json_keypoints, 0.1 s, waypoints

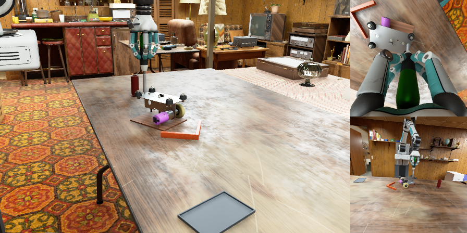R 538 174 252, -2 -1 -100, 18 98 -1, 24, tips 0 -23 146, 20 -6 147, 11 15 146, -11 15 147, -19 -6 147. Base. Camera 171 -961 437, 38 86 -35, 92 -40 0
{"arm": {"points": [540.4, 175.2, 371.9, 533.9, 152.4, 252.3, 541.8, 195.8, 251.7], "thumb": [0.0, -22.8, 146.0], "index": [20.2, -6.3, 146.9], "middle": [11.3, 15.2, 146.5], "ring": [-10.6, 15.0, 146.9], "little": [-19.5, -6.3, 146.8]}, "base": [0.0, 0.0, 0.000]}

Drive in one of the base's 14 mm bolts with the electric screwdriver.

{"arm": {"points": [541.3, 173.8, 372.8, 535.0, 160.1, 252.9, 540.3, 188.8, 252.9], "thumb": [1.0, -6.9, 137.0], "index": [-5.0, 0.8, 131.8], "middle": [-1.7, -1.9, 134.4], "ring": [4.5, -6.9, 129.9], "little": [5.1, 1.7, 131.7]}, "base": [-0.1, -0.3, 0.000]}
